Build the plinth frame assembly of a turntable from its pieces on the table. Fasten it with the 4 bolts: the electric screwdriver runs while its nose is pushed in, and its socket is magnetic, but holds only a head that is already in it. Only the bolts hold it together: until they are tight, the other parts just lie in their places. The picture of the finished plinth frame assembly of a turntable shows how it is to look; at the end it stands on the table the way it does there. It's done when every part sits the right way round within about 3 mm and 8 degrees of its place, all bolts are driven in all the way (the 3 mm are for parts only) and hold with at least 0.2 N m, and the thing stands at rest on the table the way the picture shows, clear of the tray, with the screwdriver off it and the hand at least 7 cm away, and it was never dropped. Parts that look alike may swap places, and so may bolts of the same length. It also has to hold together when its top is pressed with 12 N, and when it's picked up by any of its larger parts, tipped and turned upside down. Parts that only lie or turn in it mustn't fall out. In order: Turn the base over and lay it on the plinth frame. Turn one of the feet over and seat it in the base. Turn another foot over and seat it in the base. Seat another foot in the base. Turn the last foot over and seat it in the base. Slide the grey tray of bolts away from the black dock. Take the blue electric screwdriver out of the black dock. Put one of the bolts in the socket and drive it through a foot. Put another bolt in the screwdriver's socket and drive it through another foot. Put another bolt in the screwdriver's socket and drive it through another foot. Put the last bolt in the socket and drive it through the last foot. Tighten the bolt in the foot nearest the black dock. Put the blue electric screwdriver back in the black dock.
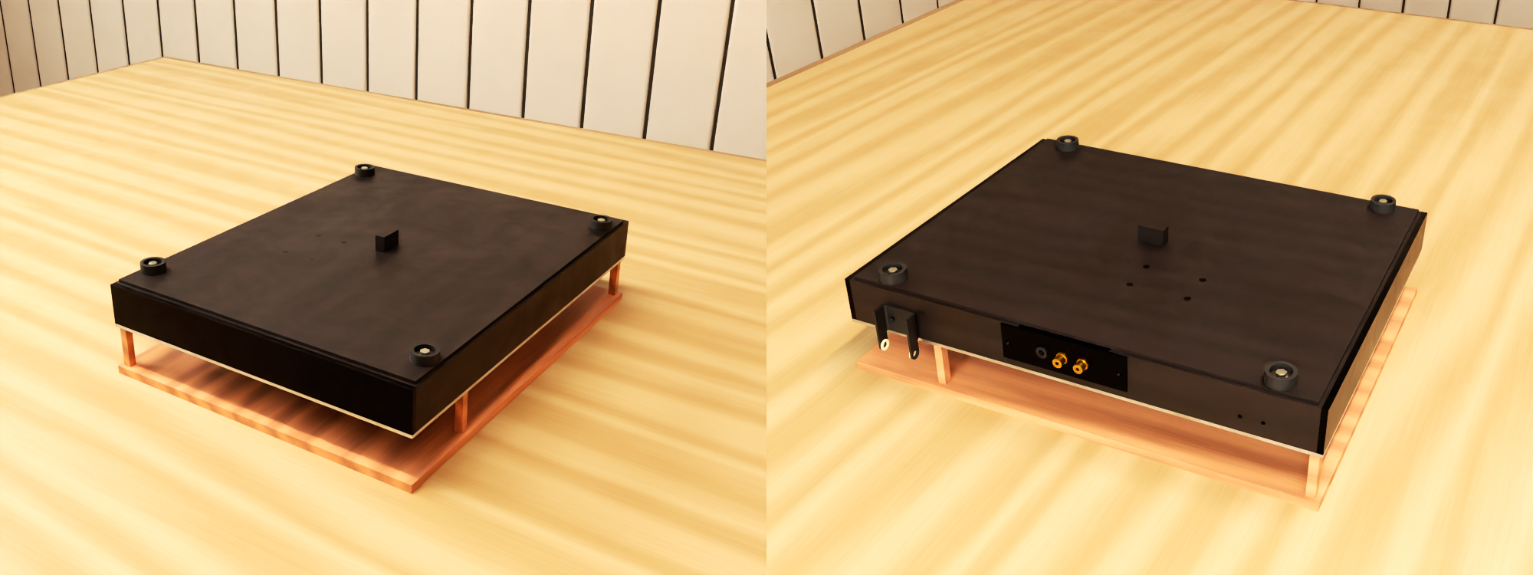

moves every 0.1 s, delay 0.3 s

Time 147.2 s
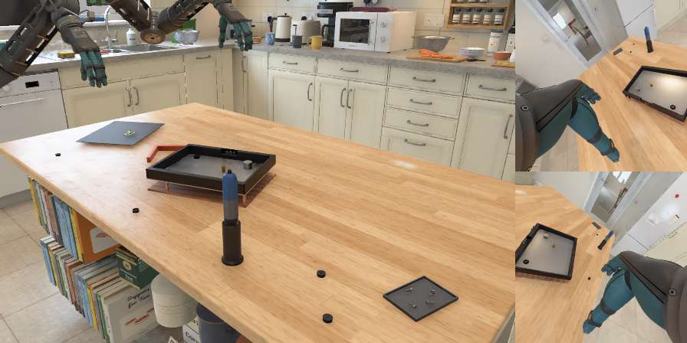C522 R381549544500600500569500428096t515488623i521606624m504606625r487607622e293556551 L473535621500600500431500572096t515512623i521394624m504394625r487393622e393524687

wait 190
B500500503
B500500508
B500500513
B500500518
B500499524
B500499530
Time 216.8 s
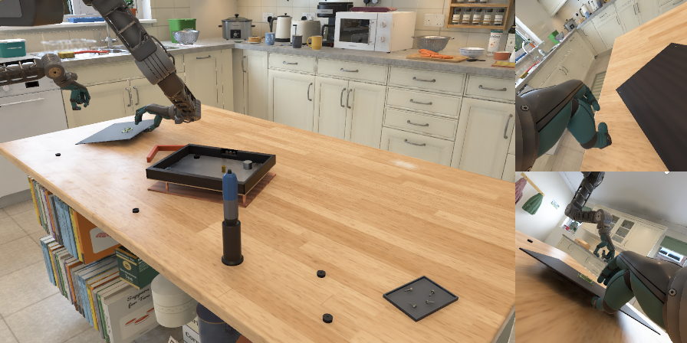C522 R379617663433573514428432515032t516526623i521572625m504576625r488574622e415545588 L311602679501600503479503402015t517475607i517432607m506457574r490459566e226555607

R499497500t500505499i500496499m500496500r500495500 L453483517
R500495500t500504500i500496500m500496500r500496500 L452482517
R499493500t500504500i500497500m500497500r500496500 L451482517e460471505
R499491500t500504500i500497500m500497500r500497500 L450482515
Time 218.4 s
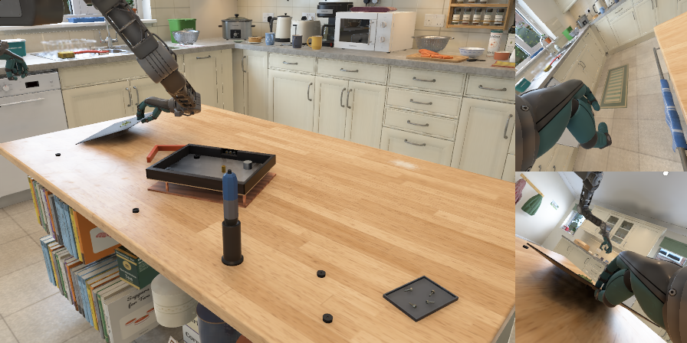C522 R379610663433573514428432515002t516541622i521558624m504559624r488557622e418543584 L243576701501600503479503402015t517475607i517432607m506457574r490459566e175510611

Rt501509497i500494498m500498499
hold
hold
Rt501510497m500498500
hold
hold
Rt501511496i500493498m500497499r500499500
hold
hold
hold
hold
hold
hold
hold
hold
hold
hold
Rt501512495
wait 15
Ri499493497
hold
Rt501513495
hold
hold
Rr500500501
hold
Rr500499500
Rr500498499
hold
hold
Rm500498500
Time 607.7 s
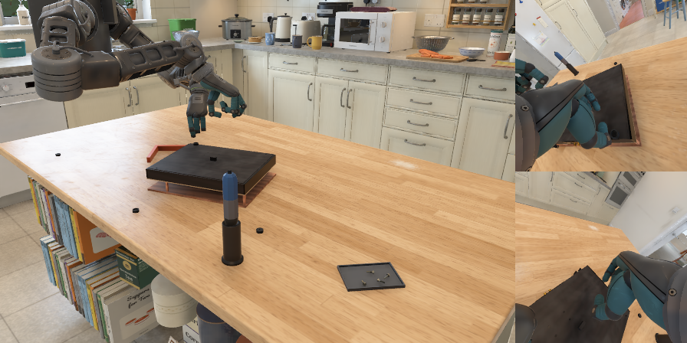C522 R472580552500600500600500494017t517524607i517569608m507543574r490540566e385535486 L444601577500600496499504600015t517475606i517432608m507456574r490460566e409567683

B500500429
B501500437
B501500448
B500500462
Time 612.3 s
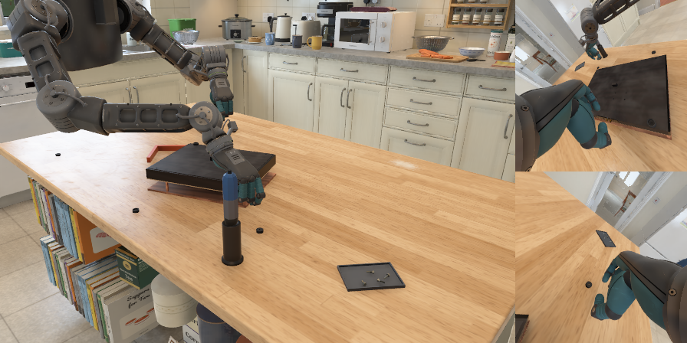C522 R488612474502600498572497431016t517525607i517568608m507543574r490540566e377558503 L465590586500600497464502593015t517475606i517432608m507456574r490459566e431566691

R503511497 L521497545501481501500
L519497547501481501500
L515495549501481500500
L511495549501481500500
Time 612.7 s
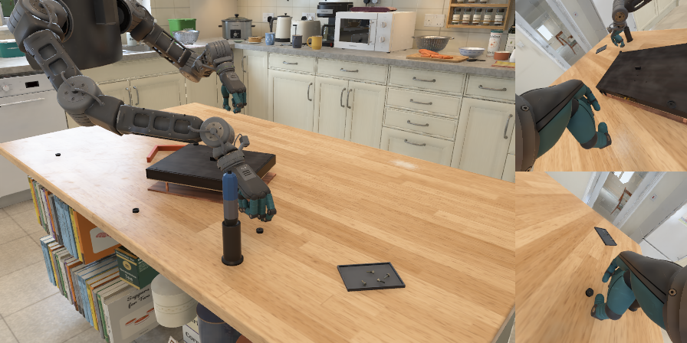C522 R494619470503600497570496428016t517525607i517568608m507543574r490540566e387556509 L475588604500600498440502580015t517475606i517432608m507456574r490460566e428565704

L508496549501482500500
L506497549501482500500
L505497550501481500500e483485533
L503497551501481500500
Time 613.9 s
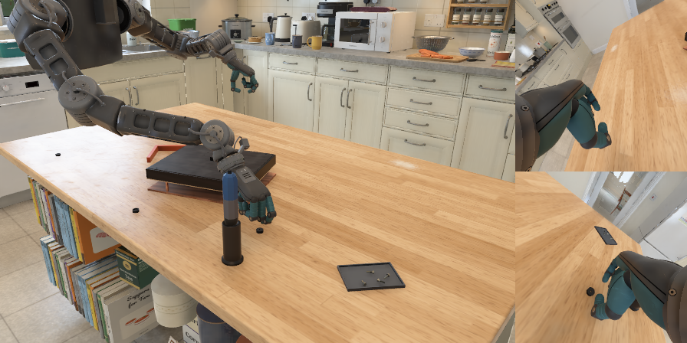C522 R494620470503600497569496428016t517525607i517568608m507543574r490540566e388556510 L482584664500600500401500516015t517475606i517432608m507456574r490460566e407548743

hold
L500500500
hold
hold
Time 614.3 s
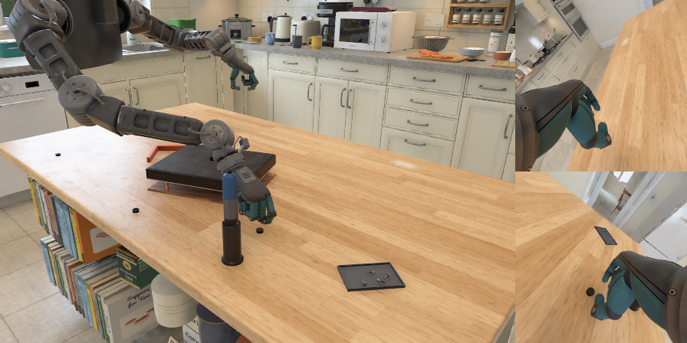C522 R494620470503600497569496428016t517525607i517568608m507543574r490540566e388556510 L481584671500600500400500509015t517475606i517432608m507456574r490460566e403541748

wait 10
R500501500
R501502500
R501503501
R502504501
R502505501
R502506501
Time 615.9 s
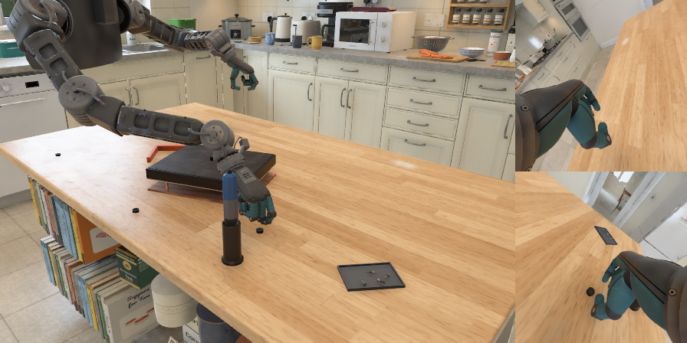C522 R494621470503600497569496428016t517525607i517568608m507543574r490540566e388556510 L481584671500600500400500509015t517475606i517432608m507456574r490460566e403541748

R502506500
R502506501
R502506501
R501506501
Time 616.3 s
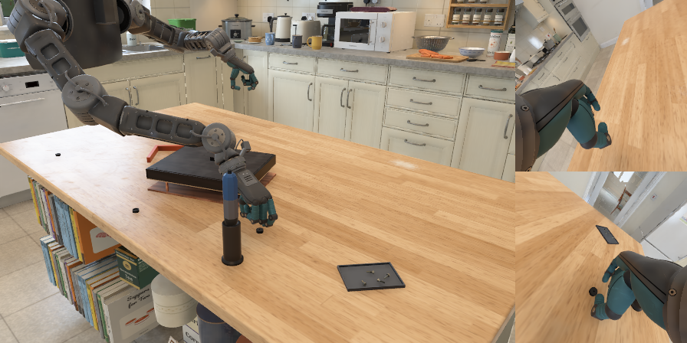C522 R494623470503600497569496428016t517525607i517568608m507543574r490540566e389556512 L481584671500600500400500509015t517475606i517432608m507456574r490460566e403541748

R500505501
R500504501
R500504500
R500504500
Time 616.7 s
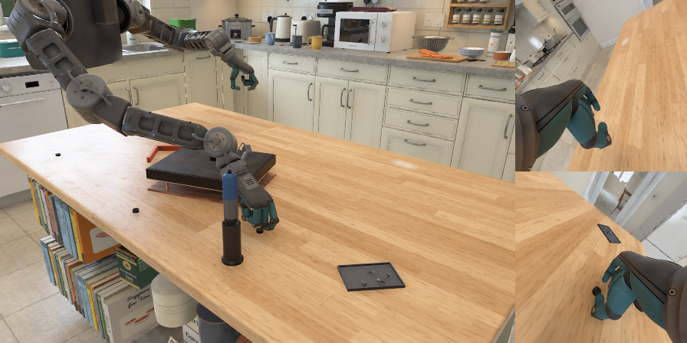C522 R495625470503600497569496428016t517525607i517568608m507543574r490540566e391556513 L481584671500600500400500509015t517475606i517432608m507456574r490460566e403541748

R500503500
R501503500
R501503500
R500503500
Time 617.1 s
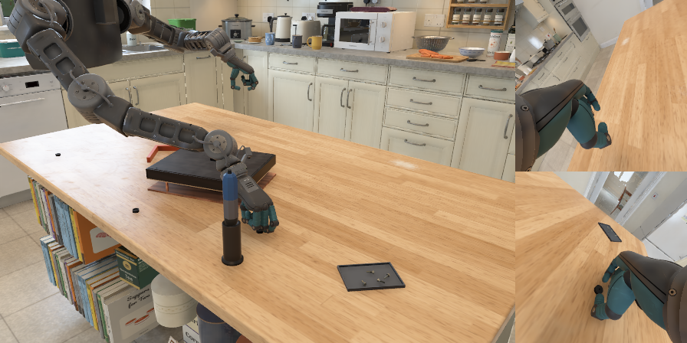C522 R495627470503600497569496428016t517525607i517568608m507543574r490540566e392556514 L481584671500600500400500509015t517475606i517432608m507456574r490460566e403541748

R499503500
R499504499
R500504499
R500500500
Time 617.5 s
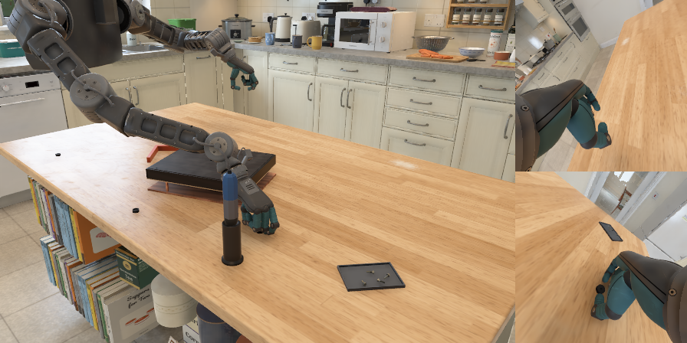C522 R495628471503600497569496428016t517525607i517568608m507543574r490540566e393556515 L481584671500600500400500509015t517475606i517432608m507456574r490460566e403541748

hold
hold
hold
hold
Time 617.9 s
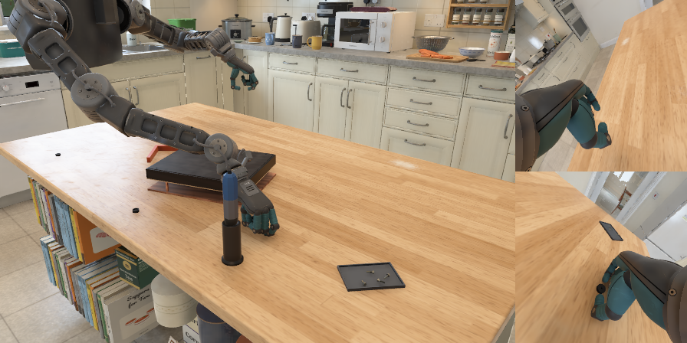C522 R495629470503600497570496428016t517525606i517568608m507543574r490540566e393556515 L481584671500600500400500509015t517475606i517432608m507456574r490460566e403541748

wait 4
Rt500501500i500498500
R500500499t500501499
Rt500503499i500497499m500500497r500501498
Rt501504499i501497499r500500497
Ri501497499m500500497r500500497
Rm500500497r500500497
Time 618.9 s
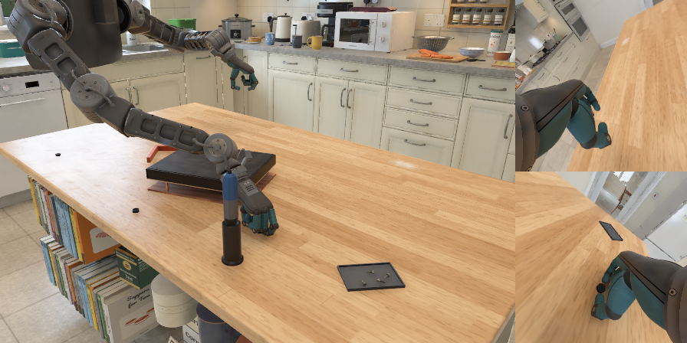C522 R495629470503600497569496428014t517526606i517567608m507543574r490540566e393556515 L481584671500600500400500509015t517475606i517432608m507456574r490460566e403541748

Rt500502500i500498500m500500497r500500497
Rt500502500i500498500m500500497r500500497
Rt500502500i500498500m500500497r500500497
Rt500502500i500497500m500500497r500501498
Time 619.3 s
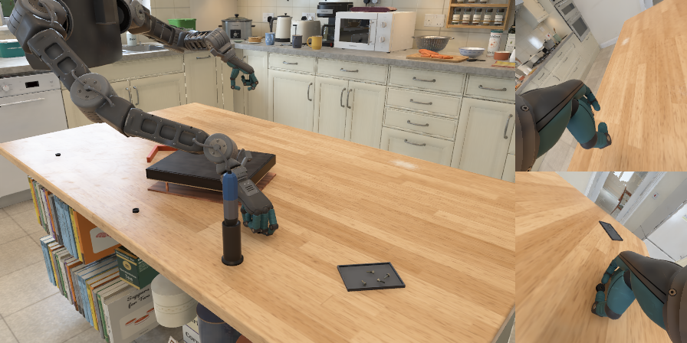C522 R495629470503600497569496428009t518530605i518564606m507544570r490540562e393556515 L481584671500600500400500509015t517475606i517432608m507456574r490460566e403541748

Rt500502500
Rt500503499m500501498r500501499
Ri500497499r500501499
Rt500503499
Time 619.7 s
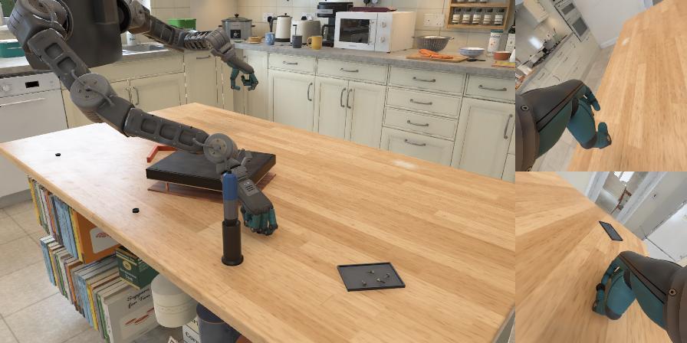C522 R495628470503600497569496428006t518532606i518562607m507544566r490541558e393556515 L481584671500600500400500509015t517475606i517432608m507456574r490460566e403541748

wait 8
Rt501503499
hold
R500500500
R500498500
R501495501t500503499
R501491501i501496499
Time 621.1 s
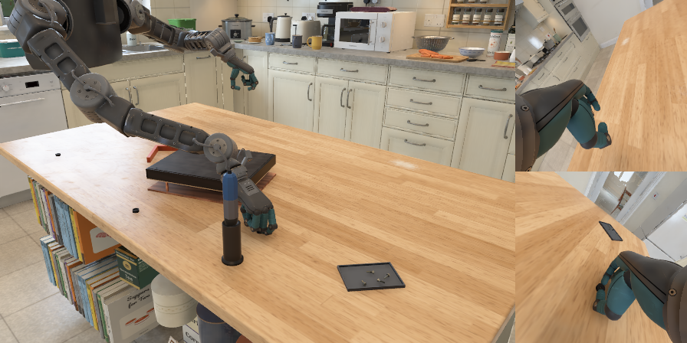C522 R495628470503600497569496428005t518533606i518561607m507545564r490542557e393556515 L481584671500600500400500509015t517475606i517432608m507456574r490460566e403541748

R501486500
R500484500t500504499
R500487500
R499491500
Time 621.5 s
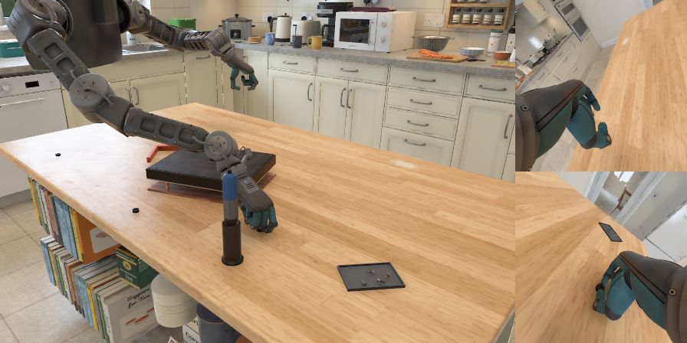C522 R495626471503600497569496428005t518533606i518561607m507545564r490542557e392556514 L481584671500600500400500509015t517475606i517432608m507456574r490460566e403541748

hold
hold
hold
hold
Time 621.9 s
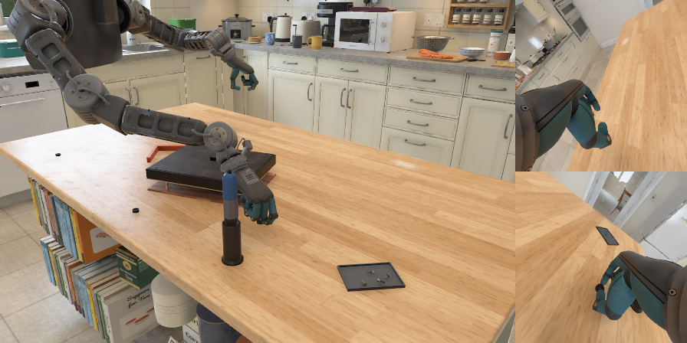C522 R495621470503600497569496428004t518533606i518560608m507545564r490542557e390556512 L481584671500600500400500509015t517475606i517432608m507456574r490460566e403541748

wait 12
R500498501 L500499499499500501500
R499495505501499499500 L500498496498499502500
R497489510503497496500 L500497491495498503500
R494481518505495494500 L500497486491497505500
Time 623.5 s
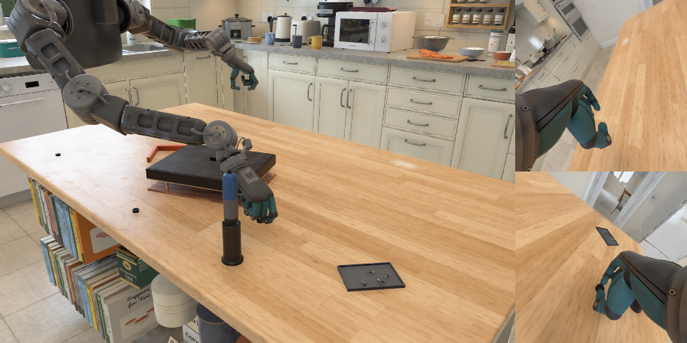C522 R495621471503600497569496428004t518533606i518560608m507545564r490542557e390556512 L481584671500600500400500509015t517475606i517432608m507456574r490460566e403541748

R492474525507493492500 L500496481488496507500t500501500i500499500
R493467533508492490500 L500494477486495509500
R493465536509491489500 L501492474484494510500
R491466536510490488500 L501491473484494510500
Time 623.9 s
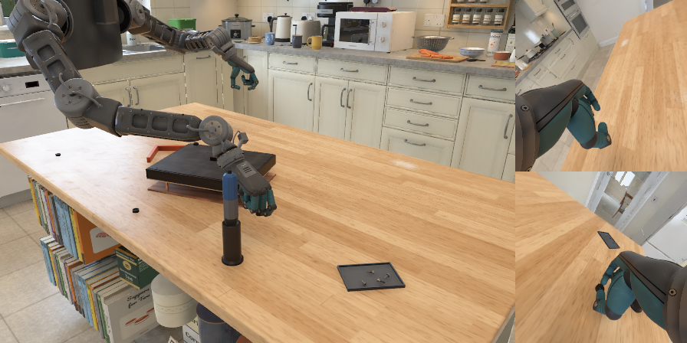C522 R494616475508600501572495431004t517533606i518560608m507545564r490542557e384558508 L481583668496600493400496506015t517475606i517432608m507456574r490460566e404544746

R490470534510490488500t501503499e470502486 L500492473484494511500
R490475533510490488500 L498492473484494510500
R492480535510490488500 L497493474483494510500
R493484538511489487500t500504498i500496498 L497493475483494510500
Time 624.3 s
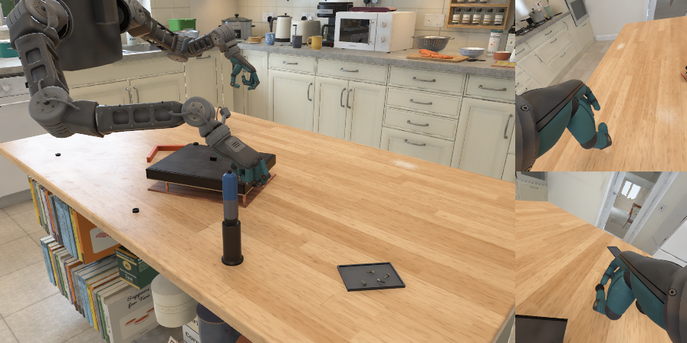C522 R492603489522597514579491439004t517533606i518560608m507545564r490542557e371562502 L481580657484594471401484501017t517476606i517431608m507456574r490460566e408551740

R493487540511489487500 L497494476484494511500t500501500i500499500
R493487538510489487500 L497493474484495510500
R492487537510490488500 L498493473484495510500
R492487535510490488500 L499492473483494510500
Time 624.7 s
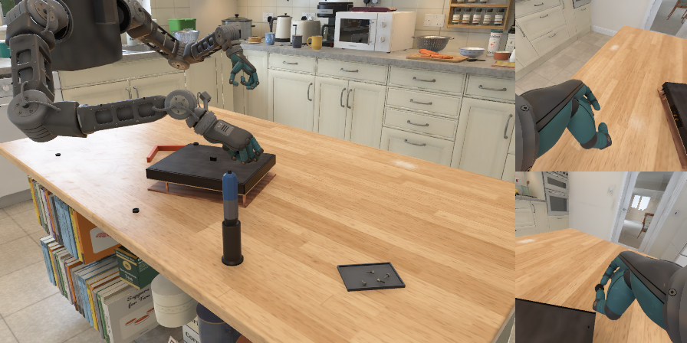C522 R489594504534589530585485449004t518533607i518560608m507545564r490542557e360563499 L480576645474582449405469498017t517476606i517431608m507456574r490460566e410558734

R491487535511489487500 L499491473483494510500
R492487537510489487500 L498493473484494511500
R492488539510489487500 L497494473484494510500
R493490540510489487500 L498495472484494510500
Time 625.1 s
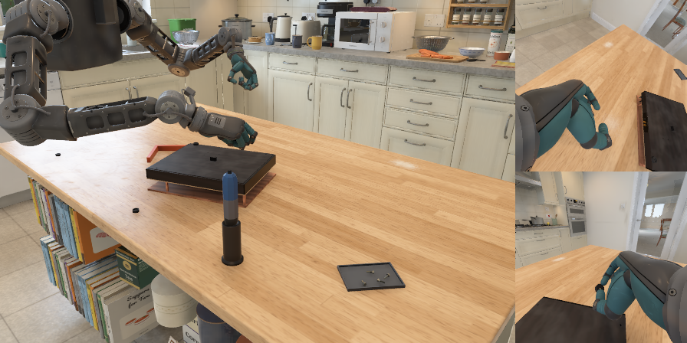C522 R486588520543577548588476459004t518533606i518560608m507545564r490542557e353566499 L479572633468564430411455500018t517476606i517430608m507456574r490460566e410564727

R493490538511490487500 L498495472483494510500
R494488537510490488500 L497495471483494511500
R495487538510490488500 L496495472484494510500
R496486539510489488500 L497494472484494510500
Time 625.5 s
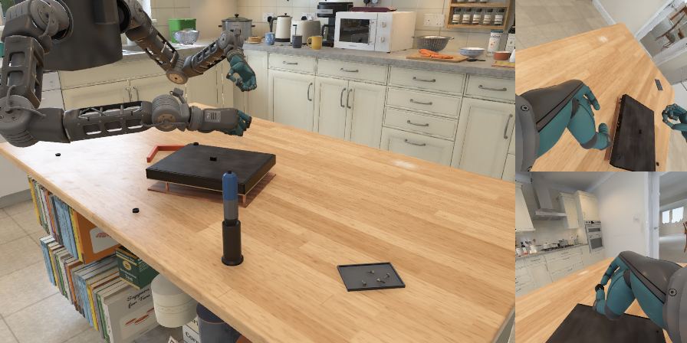C522 R483582537547560564588464469004t518533606i518560608m507545564r490542557e350566499 L478569622467541415418443504018t517477606i517430608m507456574r490460566e409571720

R495487539511489487500 L497494473486495509500
R493487538510489487500 L496496472488496507500
R492487538510490487500 L494498472492497505500
R492485538510490487500 L493499474495498503500
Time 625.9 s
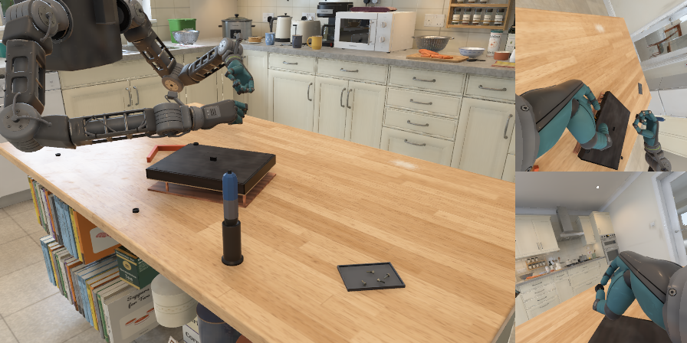C522 R481577550547545576586455474004t518533606i518560608m507545564r490542557e350574507 L477566611470519406425434511018t517477606i517430608m507456574r490460566e406578711

R493486539510490487500 L494498479
R494488540510490487500 L496499486499499500500
R495489538509490488500e513507532 L497499492
R496492533508491490500e512503519
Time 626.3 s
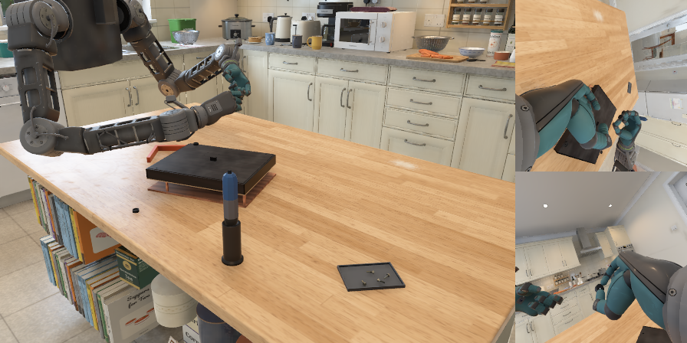C522 R477570568540523589579442480004t518533606i518560608m507545564r490542557e351585527 L474564598474501403431429518018t517477606i517430608m507456574r490460566e404582703

R497493525506494493500
R498495517504496495500
R498497512e504500505 L500500500
hold
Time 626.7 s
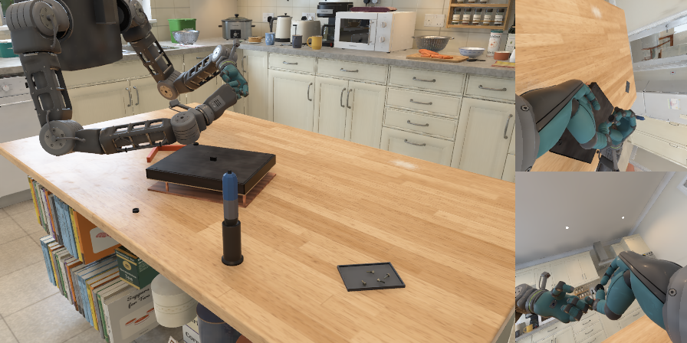C522 R475565584529505595571432482004t518533606i518560608m507545564r490542557e356589540 L473563594475500403431430518018t517477606i517430608m507456574r490460566e404583700

hold
R500500499500500500500
hold
hold
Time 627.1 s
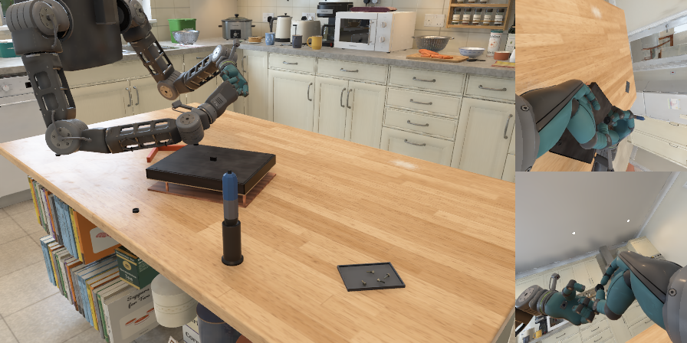C522 R474564589526500597569429482004t518533606i518560608m507545564r490542557e358589543 L473563594475500403431430518018t517477606i517430608m507456574r490460566e404583700

hold
hold
hold
hold
hold
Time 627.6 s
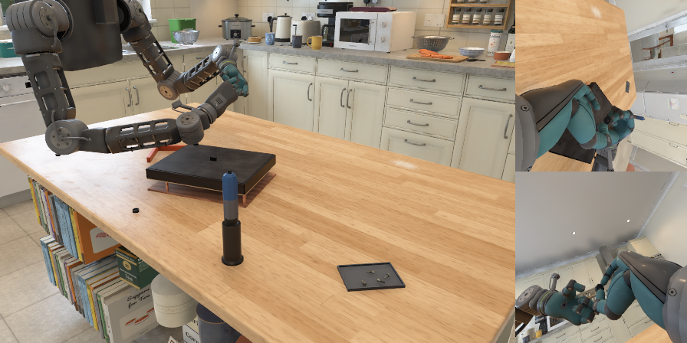C522 R474564589526500597568429482004t518533606i518560608m507545564r490542557e358589543 L473563594475500403431430518018t517477606i517430608m507456574r490460566e404583700

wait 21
L500500498
L499501495
L499501490
L498501487
L498500487
L498500490
L499500492
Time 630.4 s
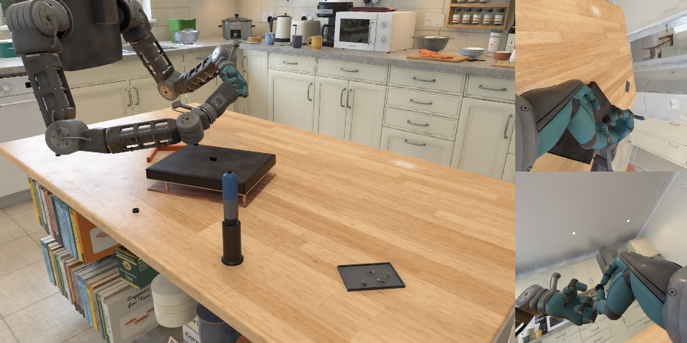C522 R474564589526500597569429482004t518533606i518560608m507545564r490542557e358589543 L473564592475500403431430518018t517477606i517430608m507456574r490460566e405583699

L499500494
L499500495
L499500497
L499500498
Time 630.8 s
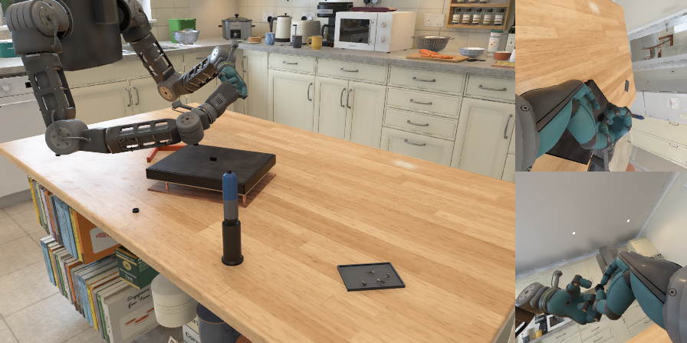C522 R474564589526500597569429482004t518533606i518560608m507545564r490542557e358589543 L472564587475500403431430518018t517477606i517430608m507456574r490460566e405583696

hold
hold
Lt500495500i500505500
hold
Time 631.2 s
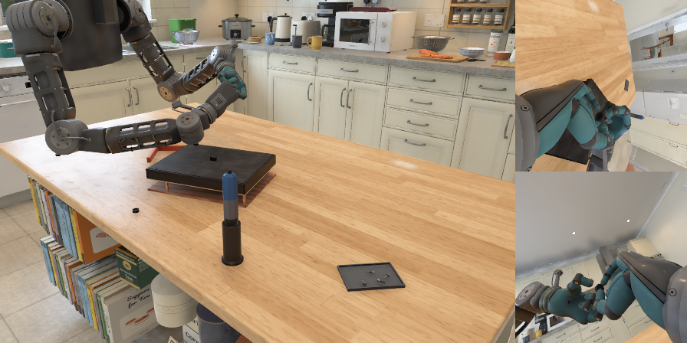C522 R474564589526500597569429482004t518533606i518560608m507545564r490542557e358589543 L472563586475500403431430518018t517477606i517430608m507456574r490460566e406584695

Li500505500
Lt500498500
Lt500501500
Lt500500499i501503498m500500499r500500499
Lt500499499i501504498m500500497r500500497
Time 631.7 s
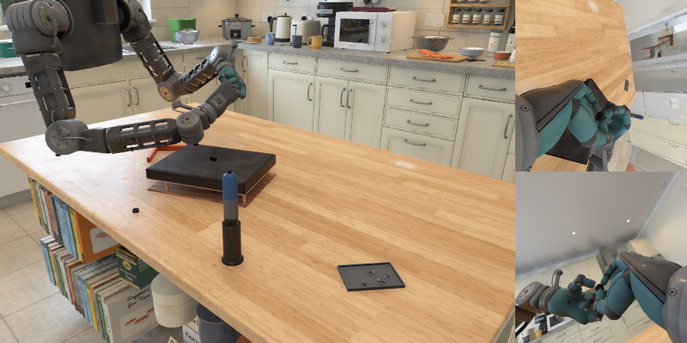C522 R474564589526500597568429482004t518533606i518560608m507545564r490542557e358589543 L472563586475500403431430518010t517471607i517435608m507456574r490460566e406584695

Lt500498499i500505499
Lt500498499i500503499m500500497r500500497
Lt500497500i500503500m500500497r500500497
Li501503500m500500497
Lt501498500m500500497r500500497
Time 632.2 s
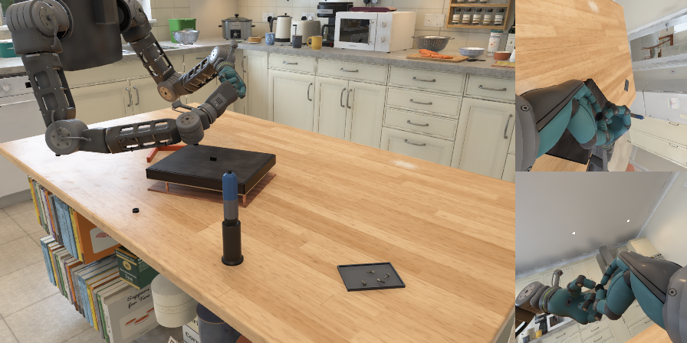C522 R474564589526500597568429482004t518533606i518560608m507545564r490542557e358589543 L472563586475500403431430518008t517471606i518439607m507456572r490459564e406584695

Lt501497499i501504499m500500497
Li500505498m500500497r500499498
Lm500499498
Lr500499499
Lr500499499
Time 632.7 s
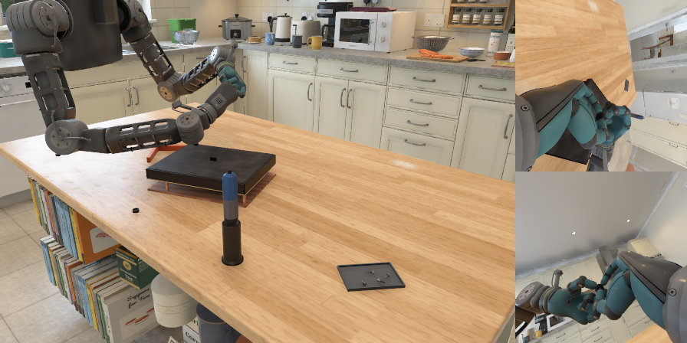C522 R474564589526500597568429482004t518533606i518560608m507545564r490542557e358589543 L472564586475500403431430518005t518468606i519440608m507456567r490459559e406584695

hold
Lt499498499
hold
hold
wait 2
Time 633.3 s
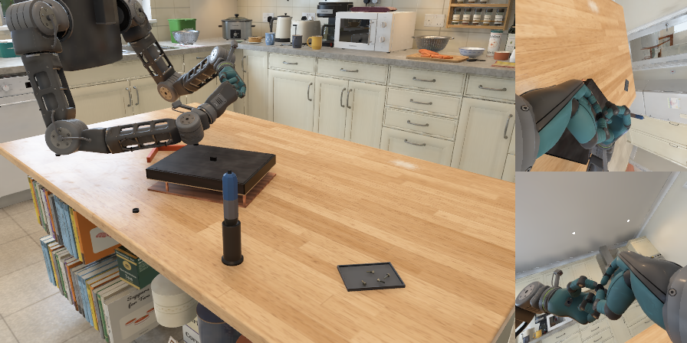C522 R474564589526500597569429482004t518533606i518560608m507545564r490542557e358589543 L472563586475500403431430518004t518467606i518440608m507455565r490458558e406584695

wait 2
Rt500502499i501498499
Rt500499500i500501500
Rt500497500i500503500
Rt500495500i499505500
Rt500494501i499506500m500499503r500499503
Rt499496500m500499506r500499505
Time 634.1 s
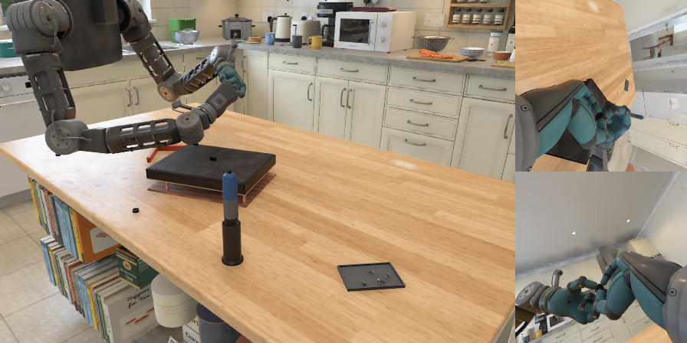C522 R474564589526500597569429482004t518533606i518560608m507545564r490542557e358589543 L472563586475500403431430518004t517467606i518440608m507455565r490458558e406584695

Rm500499507r500499506
Ri500501500m500500506r500499505
hold
Rt500499500i500501500r500500502
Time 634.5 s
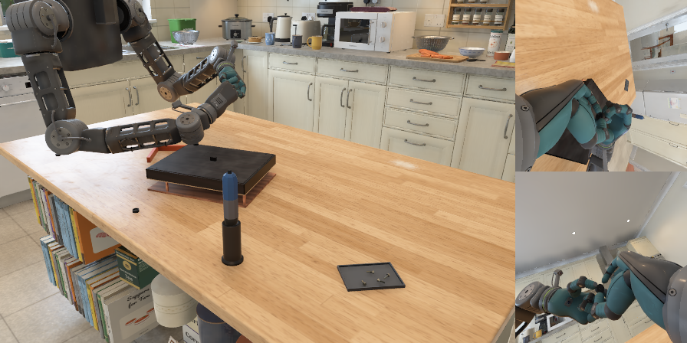C522 R474564589526500597568429482013t518527607i517566608m507544567r490541560e358589543 L472564586475500403431430518004t517467606i518440608m507455565r490458558e406584695

R500500499m499500501
R499499498t500499500i500501500r500500501
R498499493t500498500i500501500m500500501
R496499487t500499500
R493499479t500499500
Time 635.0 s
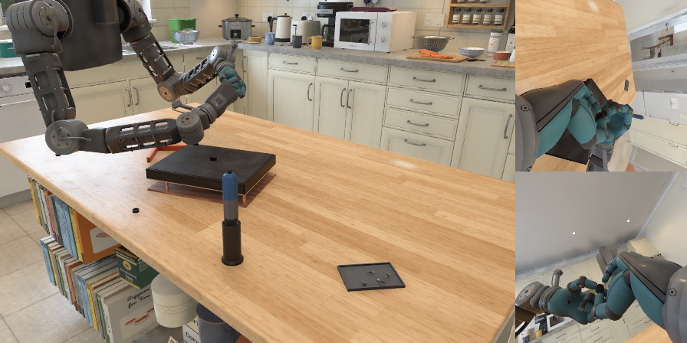C522 R474564589526500597568429482014t517526606i517568608m507544573r490540565e358589543 L472563586475500403431430518004t517467606i518440608m507455565r490458558e406584695

R491500473
R490500470
R492500470
R494499475
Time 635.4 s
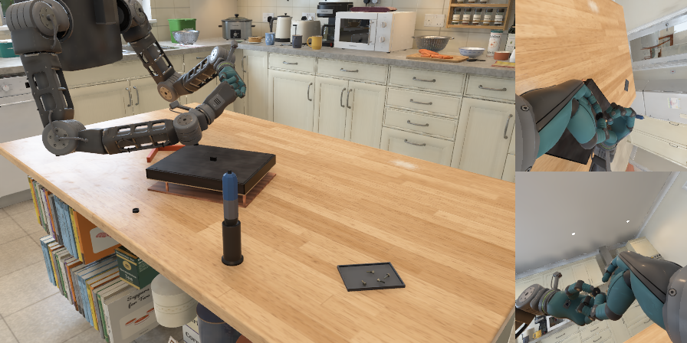C522 R472563584526501597569429482016t517525606i517569608m506543574r490540566e356589541 L472563586475500403431430518004t517467606i518440608m507455565r490458558e406584695

R496500482e497497489
R497501490
hold
hold
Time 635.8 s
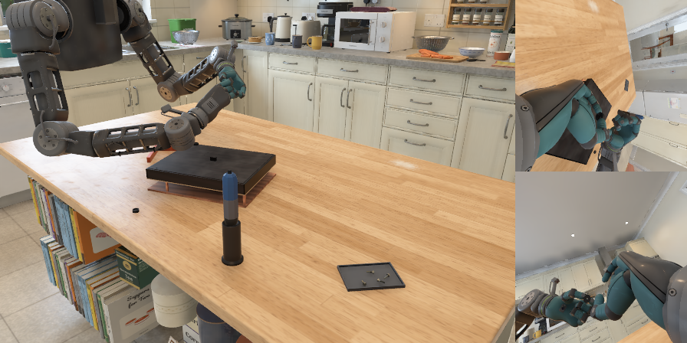C522 R469563572526501597568429482017t517525606i517569608m506543574r490540566e353588536 L472563586475500403431430518004t517467606i518440608m507455565r490458558e406584695

hold
hold
hold
hold
